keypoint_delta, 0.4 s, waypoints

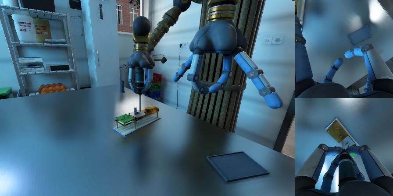R -32 171 644, -2 100 -8, -64 -7 -76, 23, tips 0 -19 177, 20 3 177, -2 23 178, -22 0 177. L 177 106 373, 0 100 0, 88 0 47, 15, tips 0 17 163, 146 0 157, -1 -17 163, -146 0 157. Base. Camera 345, 0 32 95, 100 -1 0

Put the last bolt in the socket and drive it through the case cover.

R500505499491498490509500512t505524485i461499471m502459470r537501472 L500500500496500498504500502t500501500i500500500m500500500r500500500
